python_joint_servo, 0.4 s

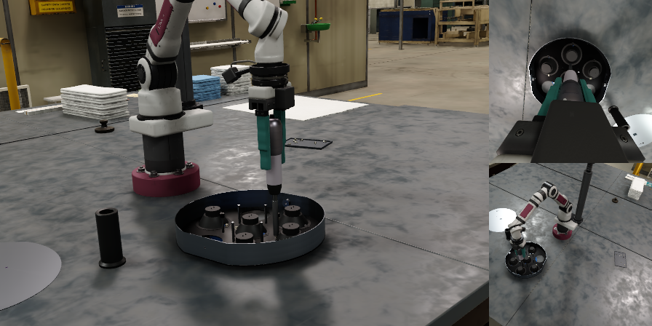R joints 8 36 83 -19 72 -39, 455 -58 163, 0 1 -100, 20 -98 -1, 35. Camera 1169 -741 435, -73 63 -27, 66 75 -5
arm.servo_j([0.132, 0.625, 1.453, -0.336, 1.255, -0.687])
arm.gripper.move(0.035)

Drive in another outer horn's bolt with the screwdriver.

arm.servo_j([0.130, 0.631, 1.458, -0.337, 1.242, -0.678])
arm.gripper.move(0.000)
